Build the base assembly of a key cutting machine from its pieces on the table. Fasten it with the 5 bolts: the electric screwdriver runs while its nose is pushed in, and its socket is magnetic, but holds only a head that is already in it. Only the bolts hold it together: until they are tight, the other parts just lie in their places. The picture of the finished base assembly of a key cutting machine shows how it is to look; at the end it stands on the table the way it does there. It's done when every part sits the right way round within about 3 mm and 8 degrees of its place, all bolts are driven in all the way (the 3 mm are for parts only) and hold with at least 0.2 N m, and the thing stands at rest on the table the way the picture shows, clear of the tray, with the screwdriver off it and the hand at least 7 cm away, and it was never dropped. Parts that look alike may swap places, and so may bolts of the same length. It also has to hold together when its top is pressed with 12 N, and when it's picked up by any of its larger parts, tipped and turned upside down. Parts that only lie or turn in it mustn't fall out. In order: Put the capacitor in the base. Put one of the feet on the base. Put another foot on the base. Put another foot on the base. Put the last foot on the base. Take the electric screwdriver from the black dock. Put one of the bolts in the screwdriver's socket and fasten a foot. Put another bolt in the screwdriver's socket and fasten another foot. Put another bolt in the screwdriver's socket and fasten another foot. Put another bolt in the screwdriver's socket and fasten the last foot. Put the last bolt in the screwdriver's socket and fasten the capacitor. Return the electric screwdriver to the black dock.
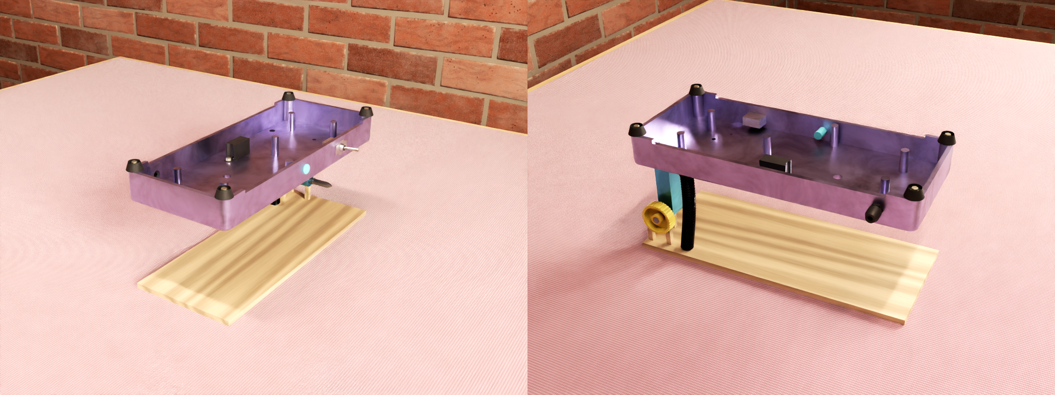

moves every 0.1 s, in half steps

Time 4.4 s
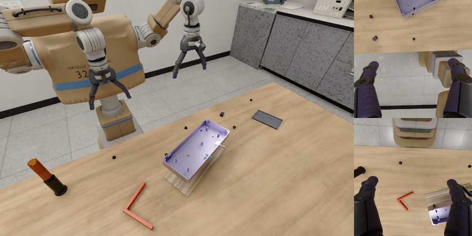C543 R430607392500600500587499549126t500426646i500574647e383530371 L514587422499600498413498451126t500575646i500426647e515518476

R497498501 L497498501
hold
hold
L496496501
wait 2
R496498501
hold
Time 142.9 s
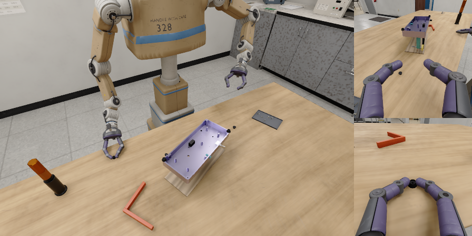C543 R422676375522531408403499476010t500486647i500512647e396604467 L577629457457530415411499545039t500528646i500472647e612569558

R499488502
R502478501500498500500t500503499
R511470504500496500500i500496499
R530462510502492501500
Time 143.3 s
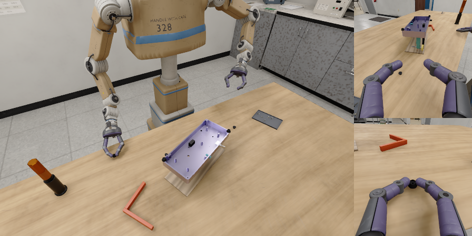C543 R424671375524532408403499475010t500486647i500513647e392602468 L577629457457530415411499545039t500528646i500472647e612569558

R552458515502486501500
R576458518502480501500
R591460523500476500500t500502499
R595460524500474500500
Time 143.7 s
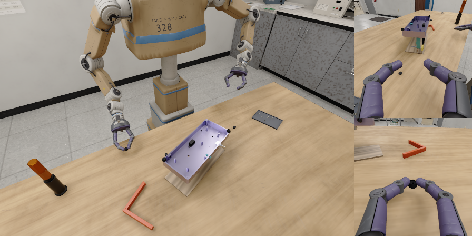C543 R441663379536533413408499461010t500486647i500513648e387599469 L577629457457530415411499545039t500528646i500472647e612569558

R597460525502474501500e487492481
R600460524502472501500
R597462525500474500500
R597462525501474498500
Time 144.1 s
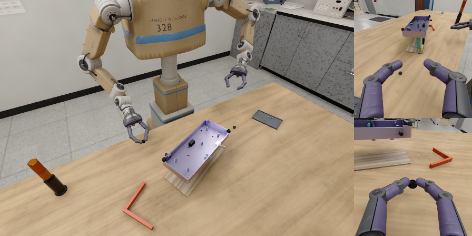C543 R463656385551534421416498445010t500486647i500512648e386598466 L577629457457530415411499545039t500528646i500472647e612569558

R599462526501474498500
R594462522501474498500
R592464521501474498500
R591464523500474500500e519510466
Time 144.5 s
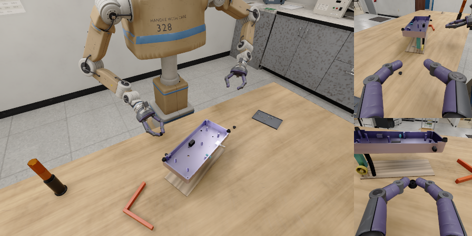C543 R483649390564534432427499431010t500486647i500512648e389600462 L577629457457530415411499545039t500528646i500472647e612569558

R595460524500474500500
R595462524501474498500
R597462525501474498500
R599460526499474497500
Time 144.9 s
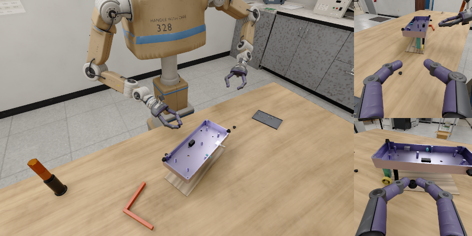C543 R504641396576534444441499419010t500486646i500512648e395603455 L577629457457530415411499545039t500528646i500472647e612569558

R597462525499474497500
R598462523499474497500e553510454
R596464523499474497500
R588470520499476497500
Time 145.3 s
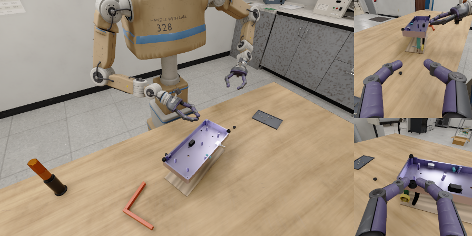C543 R525634401585532458456499410010t500486646i500512648e407606447 L577629457457530415411499545039t500528646i500472647e612568558

R574482518501478498500
R550498514501486498500
R529510509501492498500
R509514505
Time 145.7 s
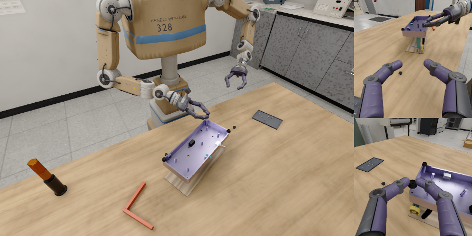C543 R535634404589531466464499407010t500486646i500512648e415607444 L577629457457530415411499545039t500528646i500472647e612568558

R500512500500498500500
hold
hold
R496498501
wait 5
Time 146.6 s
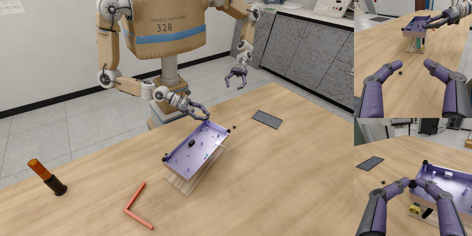C543 R535636404589531466464499407010t500486646i500512648e416607443 L577629457457530415411499545039t500528646i500472647e612568558

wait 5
R497500501
R497504501
R497508501i500496498
R497512501
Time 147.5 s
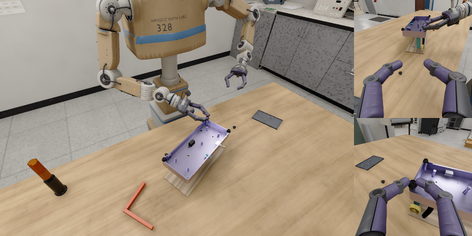C543 R535638404589531466464499407010t500486646i500512647e416607444 L577629457457530415411499545039t500528646i500472647e612568558

R497514501
R498512499
R498508499
R498504499
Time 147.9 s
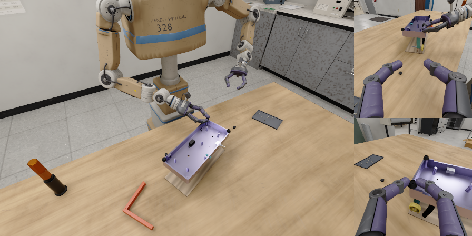C543 R535640404589531466465499407010t500486647i500512647e417607444 L577629457457530415411499545039t500528646i500472647e612568558

R497502501
hold
hold
Ri500496499
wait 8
Ri500497499
Rt500501500i500499500
Rt500499500i500501500
Rt500497500i500503500
Rt500496500i500504500
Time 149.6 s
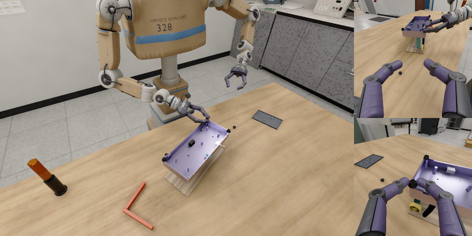C543 R535640404589531466464499407013t500485647i500514647e417607444 L577629457457530415411499545039t500528646i500472647e612568558

hold
Rt500499500
Ri500501499
Rt500499499i500502499
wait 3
